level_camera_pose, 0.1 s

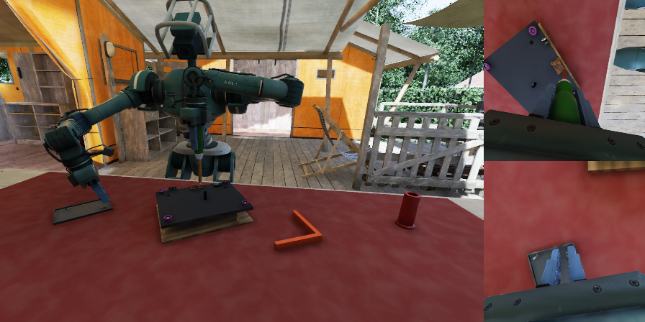R -431 329 642, 28 94 20, 58 0 -81, 13. L -141 170 718, 1 100 1, 36 -1 93, 34. Base. Camera 370, 1 30 95, 100 -2 0
R392582411528594520558500419013 L465543429501600501536499593034 B500500500

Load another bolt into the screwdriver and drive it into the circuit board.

L465543429501600501536499593000
